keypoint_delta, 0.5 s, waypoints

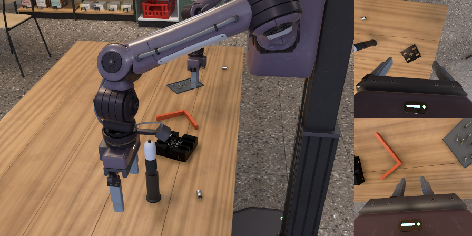R 54 777 1497, -1 100 -7, 20 8 98, 40. L -124 594 668, 0 100 0, -17 0 -99, 110. Base. Camera 896, -1 53 85, 100 3 0

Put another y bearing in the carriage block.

R556504634470501516530499485 L500500500500500501500500501 B500500500
